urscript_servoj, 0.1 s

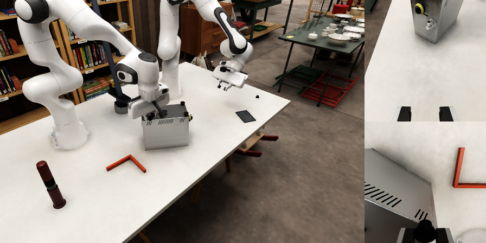R joints -1 -8 32 143 9 47 28, 437 -122 224, -7 1 -100, -6 -100 -1, 24. L joints -31 1 13 143 50 66 38, 478 371 199, 0 -75 -66, -100 0 0, 32. Camera 1175 -676 847, -57 58 -58, 72 70 0
servoj([-0.0097, -0.1367, 0.5617, 2.4976, 0.1586, 0.8197, 0.4885]) # right
rq_move(179) # right
servoj([-0.5407, 0.0196, 0.2226, 2.4885, 0.8781, 1.1570, 0.6641]) # left
rq_move(153) # left

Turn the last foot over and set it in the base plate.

servoj([-0.0665, -0.1620, 0.6361, 2.5393, 0.1468, 0.7425, 0.4564]) # right
rq_move(187) # right
servoj([-0.5612, 0.0735, 0.1901, 2.4458, 0.7607, 1.0781, 0.6741]) # left
